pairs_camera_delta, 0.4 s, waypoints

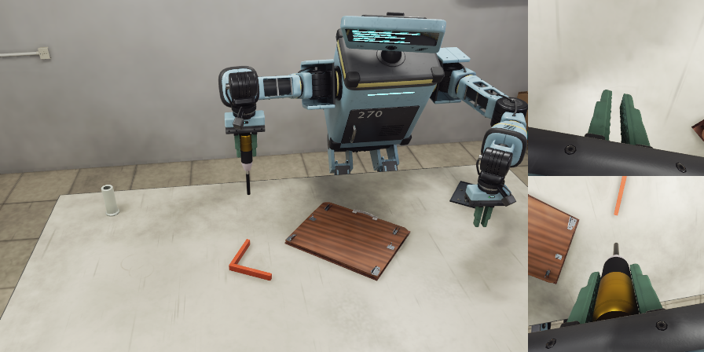R -52 -70 1445, 3 85 52, -100 7 -6, 35. L 649 139 1475, 2 86 51, -100 2 1, 12. Base. Camera 995, -3 -85 -52

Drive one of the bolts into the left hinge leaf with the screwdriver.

R: position x=+8 y=-3 z=-1 rotation rx=+0.2 ry=+0.8 rz=-0.1 grip=-10 | L: position x=+2 y=-5 z=+9 rotation rx=-0.1 ry=-1.7 rz=-1.0 | base forward=+0 left=+0 turn_left=+0.0
